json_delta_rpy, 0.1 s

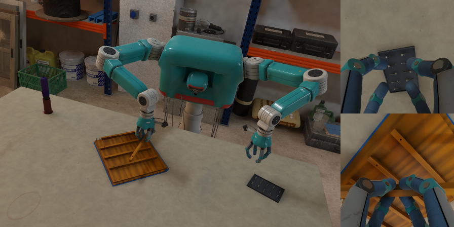R 471 -175 112, -1 0 -100, 62 -78 0, 12, tips 0 -12 122, 12 0 123, 0 13 123, -14 0 123. L 450 332 133, 1 2 -100, -98 -18 -1, 38, tips 0 25 123, 26 0 123, 0 -26 123, -26 0 123. Base. Camera 1486 69 915, -84 -12 -53, -21 97 12

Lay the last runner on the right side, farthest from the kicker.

{"right": {"position": {"x": 14.3, "y": 7.3, "z": -6.5}, "rotation": {"roll": 0.2, "pitch": -0.1, "yaw": -6.1}, "grip": 0.00}, "left": {"position": {"x": 5.4, "y": 9.7, "z": -4.8}, "rotation": {"roll": 0.4, "pitch": -0.5, "yaw": 6.6}}}
